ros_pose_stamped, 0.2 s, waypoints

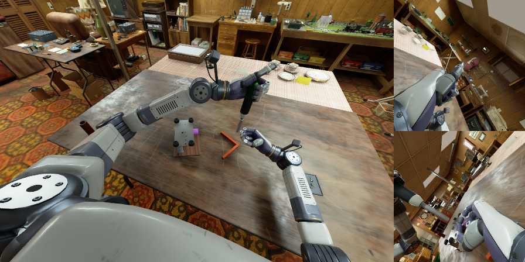R 544 -5 169, -39 91 12, 92 39 0, 0, tips 18 40 106, 19 53 108, 6 45 63, -10 43 56, -22 42 51. L 531 -54 414, -26 -97 -2, -97 26 0, 0, tips 65 -95 79, 22 -36 65, 5 -34 68, -11 -34 68, -28 -43 74. Base. Head 22 49. Camera 122 29 648, 60 24 -76, 37 -93 0
right_pose: {position: {x: 0.5441, y: -0.0051, z: 0.1695}, orientation: {x: -0.367, y: -0.555, z: -0.413, w: 0.622}}
right_gripper: {position: 0.0000}
right_thumb: {thumb_x: 0.0177, thumb_y: 0.0396, thumb_z: 0.1058}
right_index: {index_x: 0.0190, index_y: 0.0532, index_z: 0.1078}
right_middle: {middle_x: 0.0065, middle_y: 0.0448, middle_z: 0.0626}
right_ring: {ring_x: -0.0102, ring_y: 0.0433, ring_z: 0.0559}
right_little: {little_x: -0.0224, little_y: 0.0419, little_z: 0.0509}
left_pose: {position: {x: 0.5309, y: -0.0539, z: 0.4140}, orientation: {x: 0.435, y: -0.566, z: 0.425, w: 0.556}}
left_gripper: {position: 0.0000}
left_thumb: {thumb_x: 0.0652, thumb_y: -0.0953, thumb_z: 0.0794}
left_index: {index_x: 0.0219, index_y: -0.0358, index_z: 0.0653}
left_middle: {middle_x: 0.0048, middle_y: -0.0339, middle_z: 0.0678}
left_ring: {ring_x: -0.0113, ring_y: -0.0336, ring_z: 0.0677}
left_little: {little_x: -0.0285, little_y: -0.0426, little_z: 0.0738}
base: {forward: 0.0000, left: 0.0000, turn_left: 0.000}
head: {pan: 0.384, tilt: 0.862}

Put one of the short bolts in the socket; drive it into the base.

right_pose: {position: {x: 0.5433, y: 0.0084, z: 0.1706}, orientation: {x: -0.360, y: -0.528, z: -0.429, w: 0.639}}
right_thumb: {thumb_x: 0.0206, thumb_y: 0.0586, thumb_z: 0.0936}
right_index: {index_x: 0.0240, index_y: 0.0332, index_z: 0.0899}
right_middle: {middle_x: 0.0065, middle_y: 0.0441, middle_z: 0.0634}
right_ring: {ring_x: -0.0103, ring_y: 0.0435, ring_z: 0.0557}
right_little: {little_x: -0.0220, little_y: 0.0421, little_z: 0.0517}
left_pose: {position: {x: 0.5303, y: -0.0539, z: 0.4143}, orientation: {x: 0.436, y: -0.568, z: 0.424, w: 0.554}}
left_thumb: {thumb_x: 0.0641, thumb_y: -0.0960, thumb_z: 0.0796}
left_index: {index_x: 0.0219, index_y: -0.0387, index_z: 0.0604}
left_middle: {middle_x: 0.0048, middle_y: -0.0379, middle_z: 0.0617}
left_ring: {ring_x: -0.0114, ring_y: -0.0366, ring_z: 0.0629}
left_little: {little_x: -0.0285, little_y: -0.0425, little_z: 0.0723}
head: {pan: 0.382, tilt: 0.862}
